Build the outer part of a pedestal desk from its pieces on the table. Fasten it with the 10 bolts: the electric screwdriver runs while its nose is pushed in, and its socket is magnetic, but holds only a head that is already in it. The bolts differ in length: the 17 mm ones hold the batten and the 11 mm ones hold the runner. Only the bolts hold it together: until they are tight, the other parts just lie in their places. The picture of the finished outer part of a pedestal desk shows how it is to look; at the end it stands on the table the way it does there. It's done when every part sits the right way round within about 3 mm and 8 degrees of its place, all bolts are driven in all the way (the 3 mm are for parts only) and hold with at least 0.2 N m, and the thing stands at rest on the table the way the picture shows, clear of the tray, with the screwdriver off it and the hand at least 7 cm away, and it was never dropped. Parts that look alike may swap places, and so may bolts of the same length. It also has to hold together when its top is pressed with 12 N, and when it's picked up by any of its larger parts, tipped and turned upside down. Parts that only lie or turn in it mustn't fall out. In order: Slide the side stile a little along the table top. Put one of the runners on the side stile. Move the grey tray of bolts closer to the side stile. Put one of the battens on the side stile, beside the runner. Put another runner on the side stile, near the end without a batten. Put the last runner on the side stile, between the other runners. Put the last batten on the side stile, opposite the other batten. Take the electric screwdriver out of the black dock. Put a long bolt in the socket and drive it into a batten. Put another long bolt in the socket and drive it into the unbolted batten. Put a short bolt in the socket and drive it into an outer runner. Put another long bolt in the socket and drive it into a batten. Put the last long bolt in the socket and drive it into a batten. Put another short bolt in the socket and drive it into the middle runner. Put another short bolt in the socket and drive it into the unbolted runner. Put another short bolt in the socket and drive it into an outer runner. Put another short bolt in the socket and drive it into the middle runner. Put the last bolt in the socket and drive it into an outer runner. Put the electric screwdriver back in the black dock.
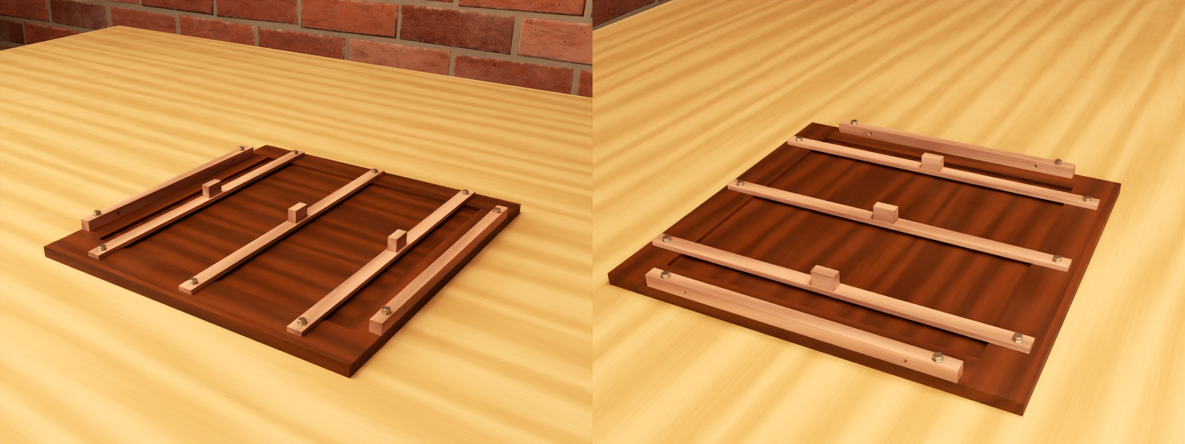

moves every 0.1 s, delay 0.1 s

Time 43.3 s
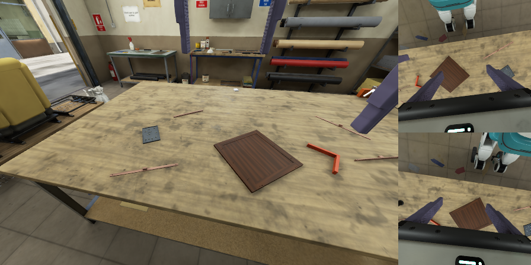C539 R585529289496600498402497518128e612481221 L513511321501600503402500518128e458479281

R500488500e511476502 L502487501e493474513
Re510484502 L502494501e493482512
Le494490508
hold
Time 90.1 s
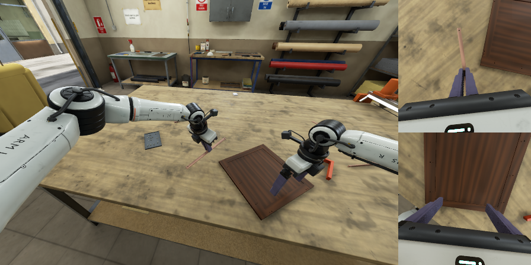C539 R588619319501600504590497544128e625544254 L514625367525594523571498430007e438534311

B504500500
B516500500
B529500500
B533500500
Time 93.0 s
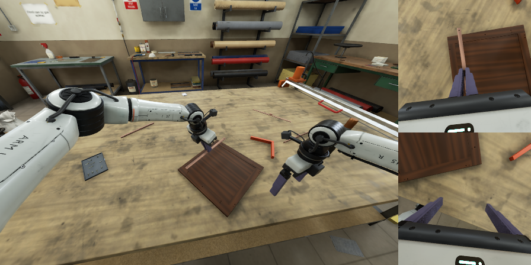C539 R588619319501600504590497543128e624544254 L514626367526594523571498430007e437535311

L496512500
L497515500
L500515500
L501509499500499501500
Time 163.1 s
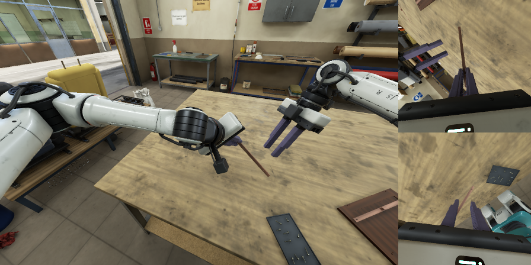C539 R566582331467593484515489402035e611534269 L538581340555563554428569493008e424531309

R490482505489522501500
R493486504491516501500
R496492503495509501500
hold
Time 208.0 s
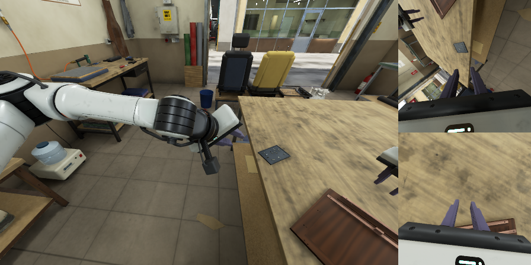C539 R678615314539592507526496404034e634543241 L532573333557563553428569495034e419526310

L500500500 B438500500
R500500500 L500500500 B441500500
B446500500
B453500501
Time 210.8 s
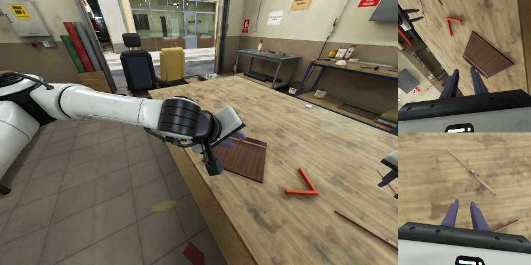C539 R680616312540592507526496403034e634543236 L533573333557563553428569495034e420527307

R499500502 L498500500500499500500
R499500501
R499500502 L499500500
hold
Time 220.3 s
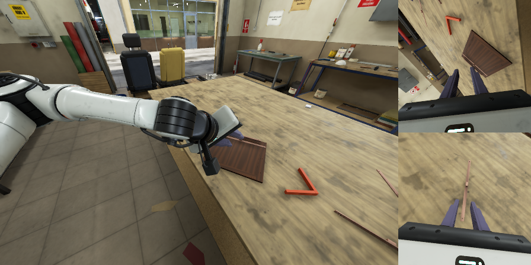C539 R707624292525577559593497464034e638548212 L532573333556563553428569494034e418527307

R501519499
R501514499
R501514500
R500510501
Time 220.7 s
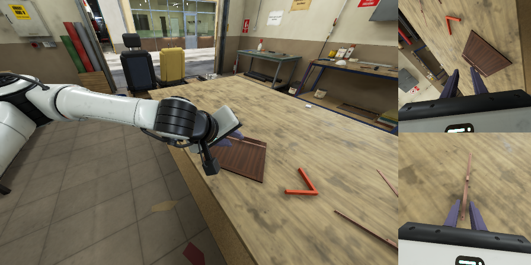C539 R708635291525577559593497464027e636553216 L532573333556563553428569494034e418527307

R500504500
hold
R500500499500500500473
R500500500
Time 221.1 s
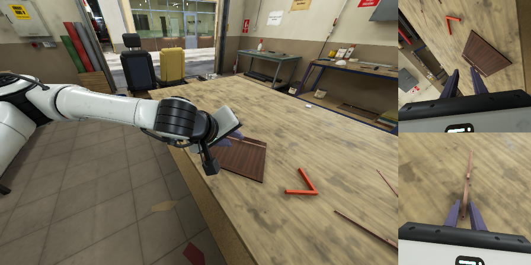C539 R708637292525577559593497464027e636555218 L532573333556563553428569494034e418527307

hold
hold
hold
hold
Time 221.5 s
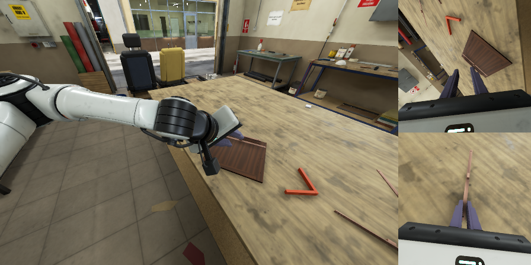C539 R708637291525577559593497464011e636555218 L532573333556563553428569494034e418527307

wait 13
R499495500 L496504504496498499500
R498487500 L491510510490495497500
R490479504499498500500 L485516518484492495500
R479475509498495499500 L480520524479490495500
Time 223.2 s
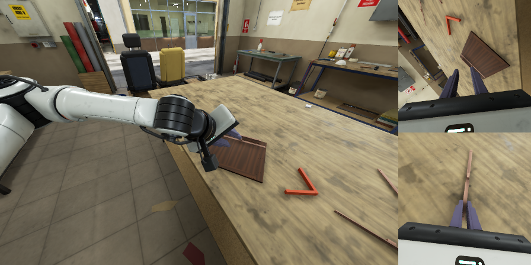C539 R707635291525577559593497464011e636553216 L530576335555566551429570487034e416529306

R468477513497491499500 L479522527476489495500
R460481515496487499500 L480523527476487495500
R455483518495486499500 L480524527477486497500
R454482519496487499500 L479524526477486498500
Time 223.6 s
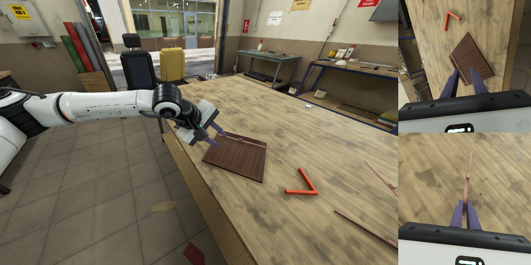C539 R694625297519579558597493477011e638545208 L521586346554577535441564451034e410534304

R454483520497487499500 L478522525477485499500
R453485521497487499500 L477521525477485500500
R452487520496487499500 L477522526478484501500
R451488520497487500500 L478522527479484502500
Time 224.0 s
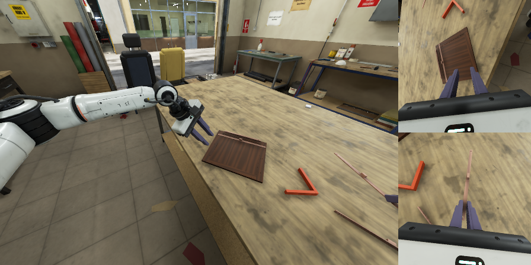C539 R674617306510582556599490497011e638542206 L511597356549585517456541420034e412539305

R450490519497486500500 L481519523482486502500
R450492519497486499500e500499512 L486515518486489503500
R451494518498486499500 L491510511492493502500
R451495518499486500500 L497504504498497501500
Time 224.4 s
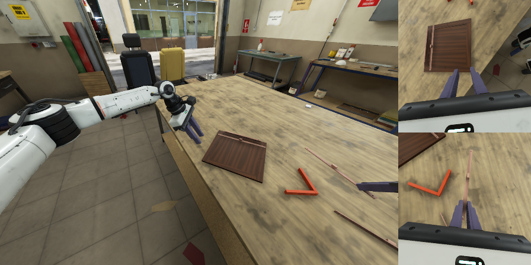C539 R652613314500585553598489518011e638543210 L502606365545589501474514404034e420542308

R451496518498486500500
R453496519498486500500e499501522
R453497519499486500500
R453495520500486500500
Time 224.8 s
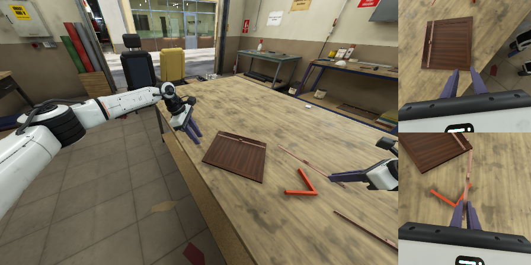C539 R633612322491586550592488536011e637544218 L501607366544590501477512404034e421543308

R452496519500486500500
R452496519500487500500
R451496519500487500500
R451497519500486501500
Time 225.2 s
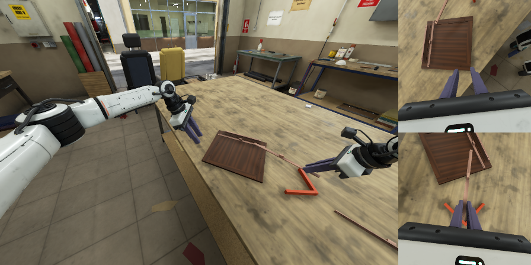C539 R609609332480586546581488557011e635545230 L501606366544590501477512404034e421542308

R451498519501485501500e488501532
R451498519501485501500
R451499518502486501500
R451501517502487501500
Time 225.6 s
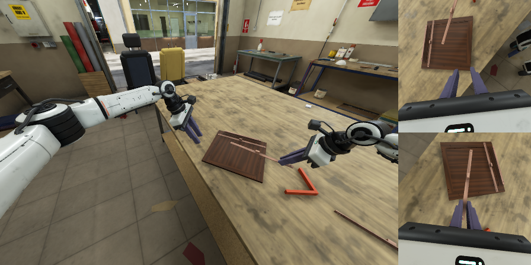C539 R587608340469586541566489574011e630546245 L501606366544590501477512404034e421542308

R452503518502488501500
R452504519502488501500
R452506519503487501500
R452507518503487501500
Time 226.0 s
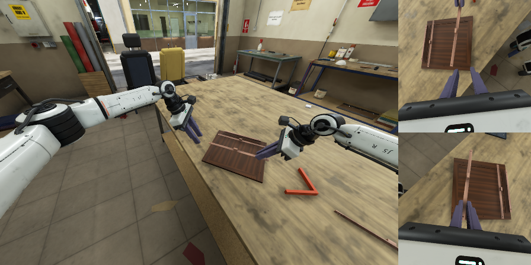C539 R568608347461585536552488584011e620549259 L501606366544590501477512404034e421542308

R453508517503487502500
R454507517503487502500
R459507515503489502500
R468506512503492501500
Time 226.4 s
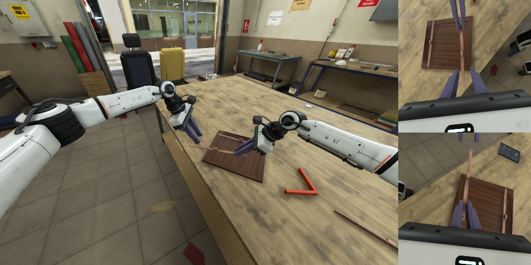C539 R544612356451582529532485594011e606553271 L501606366544590501477512404034e421542308

R481503507502495501500
R493501503
hold
hold
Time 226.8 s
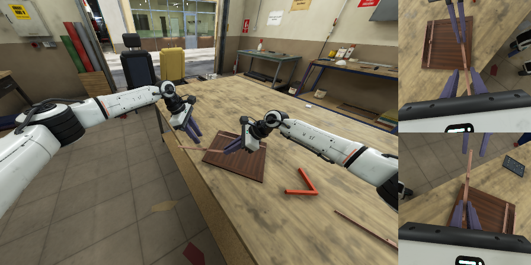C539 R535614360448581527524483596011e599555276 L501606366544590501477512404034e421542308

hold
B500500498
R505500499500501500500 L505500500500501500500 B500500488
R515500496500503500500 L515500499500503500500 B500500472
R527499493500505500500 L528500498500505500500 B500500456
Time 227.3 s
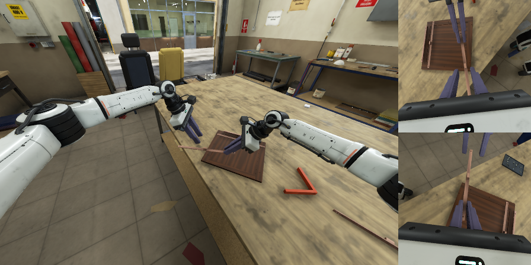C539 R535614360448581527524483596011e600555274 L502606366544590501477512404034e423542309

R532500490500506501500 L535500497500506501500 B500500444
R529500490500506501500 L531500497500505501500 B500500437
R521500493500504500500e515495488 L522499498500504500500 B500500436
R510500497 L511499499 B500500440
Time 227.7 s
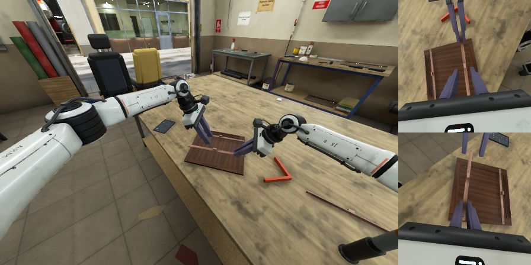C539 R548614356451581532533483593011e609555268 L515606365544590496468512406034e435543311

R499500500 L499500500 B500500448
R488501503499498500500 L488501502501497500500 B500500461
R478500507500496500500 L477500503501495500500 B500500477
R469499509500494499500 L467499503500494499500
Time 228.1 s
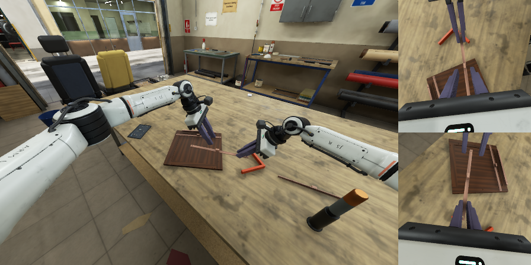C539 R548615356450581532533483593011e609555268 L515607365543590497468512406034e435543311

R468500509500494499500 L466499503500494499500
R475500507500496500500 L474500502500496500500
R488500504500498500500 L487500500499498500500
R496500502501499500500 L496500499499499500500
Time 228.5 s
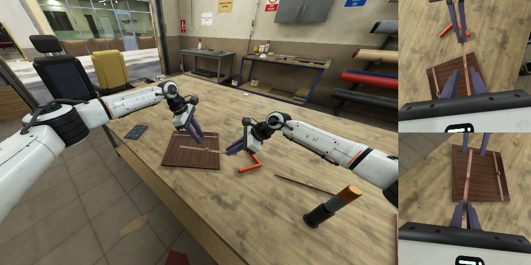C539 R536615359448581528525484595011e600555275 L503607366544590501476513404034e423543308

R499500500
hold
hold
hold
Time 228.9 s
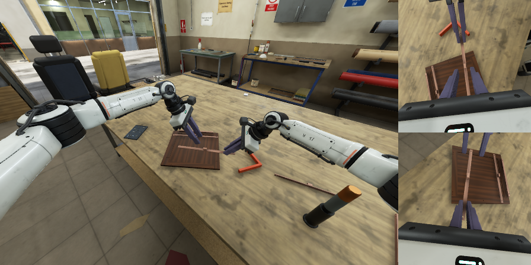C539 R535615360448581528524483595011e599555275 L501607366544590500477512403034e422543308

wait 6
L501502500500500500503
L504507500
L507513500500500500493
L510517499
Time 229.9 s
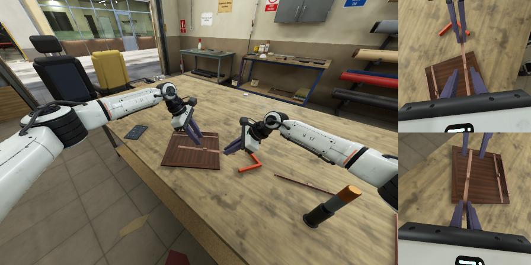C539 R535615360448581528524483595011e599555275 L503609366544590500477512403037e422544308

L511518499500500499489
L509516499
L507514500501500500488
L507512500
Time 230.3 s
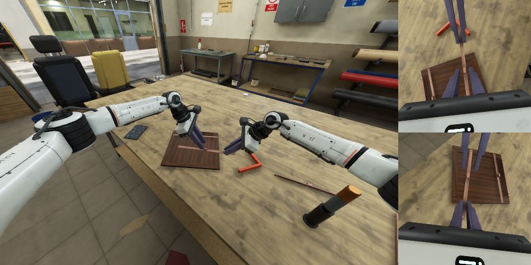C539 R535615360448581528524483595011e599555275 L506616365545589500477512403026e426547309

L506511500
L504509501
L503507501
L503504500500500500503
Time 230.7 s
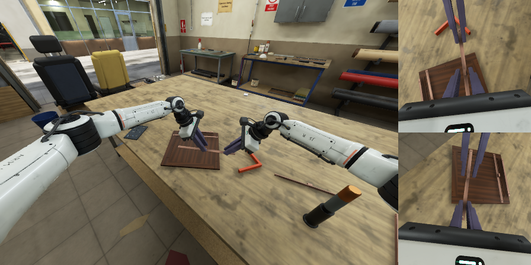C539 R535615360448581528524483595011e599555275 L509621366544590501477512404025e428550309

L502502500
hold
hold
L500500500500500500472
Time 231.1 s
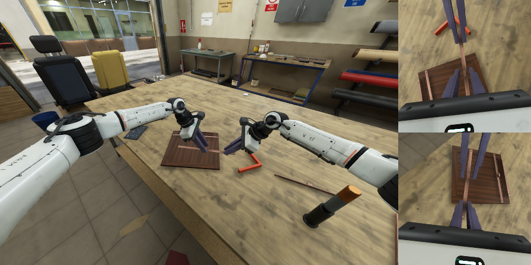C539 R535615360448581528524483595011e599555275 L510622366544590501477512404028e429550309

hold
hold
hold
hold
hold
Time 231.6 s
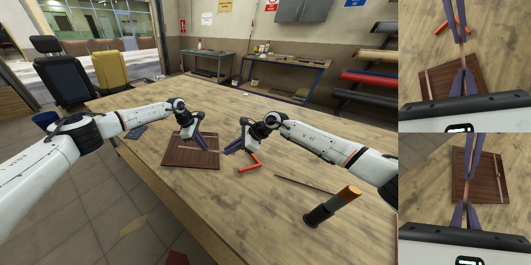C539 R535615360448581528524483595011e599555275 L510622366544590501477512404007e429550309

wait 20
R500500500500500500519
hold
hold
hold
hold
hold
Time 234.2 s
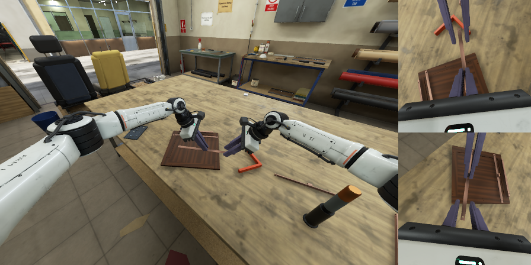C539 R535615360448581528524483595030e599555275 L510622366544590501477512404007e429550309

R501499500
R505491497
R511482494
R514477492
R514478492 L497501500499500500500
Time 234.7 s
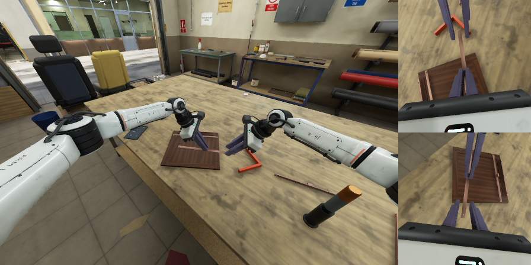C539 R538611358448581528524483595030e602553274 L510622366544590501477512404007e429550309

R518489493499500499500 L482508501496496503500
R524500492497501497500 L465516502493491507500
R535507488495502495500 L461520503492489508500
R545510485495503494500 L467521502492490507500
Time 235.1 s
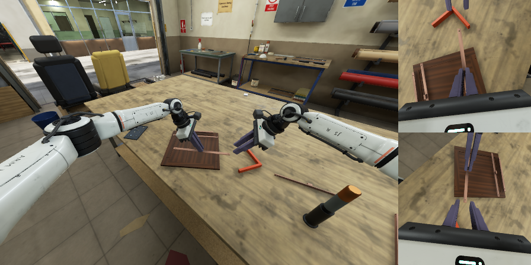C539 R546605355450583527525484596030e608550271 L502625366540592498483506402007e427551309

R550511482495503494500 L480523501495494505500
R549511481495503493505 L492523500
R548511482495503493500 L498515499
R548511483495503493500
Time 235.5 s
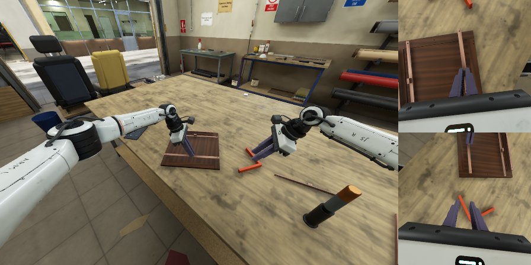C539 R567610347460589523528488595030e616549263 L492635366534594495492497400007e428554308

R548511482494503493497 L500500500
R548511482495503493500
R549511484495503492500
R549512485495503492507
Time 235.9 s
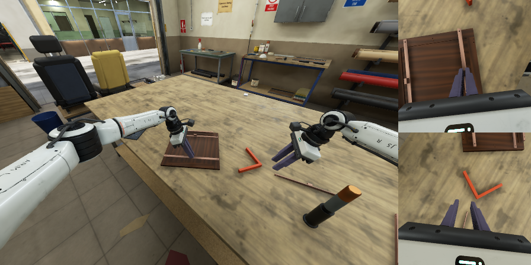C539 R588615340470594518531492595035e622548257 L492637366534594495492497400007e428554308

R549510485496503493500
R550509484496504493500e507495491
R550510483495504492500
R549510483496503492500
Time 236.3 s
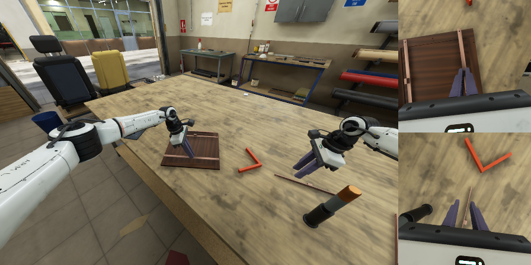C539 R607619334480597513535495594032e625547252 L492637366534594495492497400007e428554308

R549511482496503492500
R548511483496503493505
R541509485497503494500
R531506488497503495497
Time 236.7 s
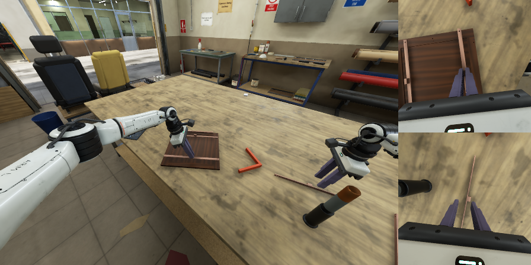C539 R631624326493600507540497592037e627547250 L492637366534594495492497400007e428555308

R517502494 L500500500
R505500499500500498500
R500500500500500499507
hold
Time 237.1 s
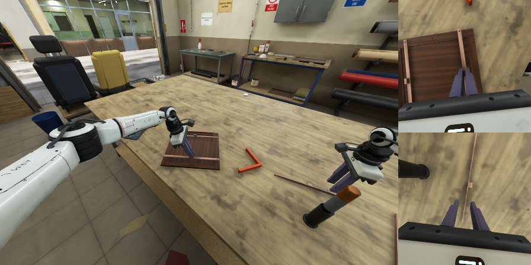C539 R640626323498600504542497591034e627547249 L492637366534594495492497400007e428555308

hold
hold
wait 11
L500503500
L500506500
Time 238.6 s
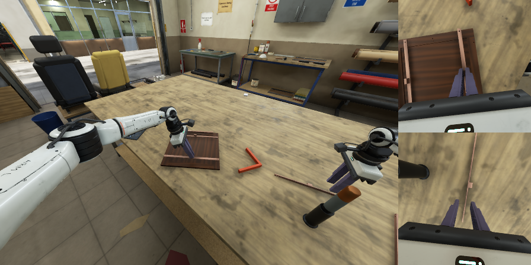C539 R640626323498600504542497591034e627547249 L492637366534594495492497400007e428555308

L500507500501500499500
L499507501
L499505501
L501504500
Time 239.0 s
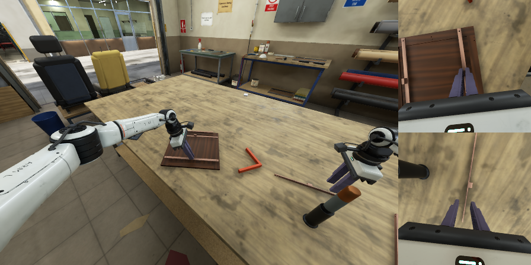C539 R640626323498600504542497591034e627547249 L491640366534594496492498400007e428556308

L501503500
L499502500
L499502500
hold
L499503500
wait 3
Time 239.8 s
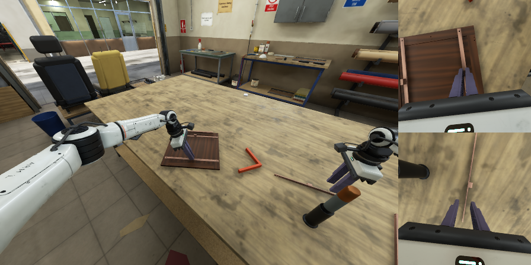C539 R640626323498600504542497591034e627547249 L492641366534594496492498400007e428557308

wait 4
L499503500500500500515
hold
hold
hold
L500496500500500500503
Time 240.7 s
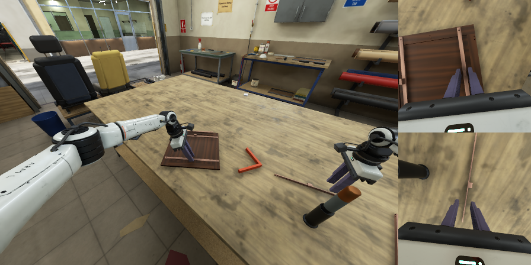C539 R640626322498600504542497591034e627547249 L491642366534594496492498400022e428557307

L501489500
L501482501500500500504
L501476500
L500472500500500499505
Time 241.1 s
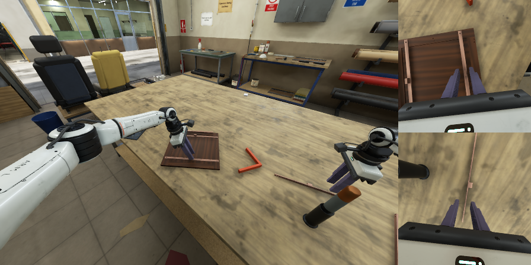C539 R640626323498600504542497591034e627547249 L492636366534594496492498400029e427555308

L500467500
L500470500
L500484500
hold
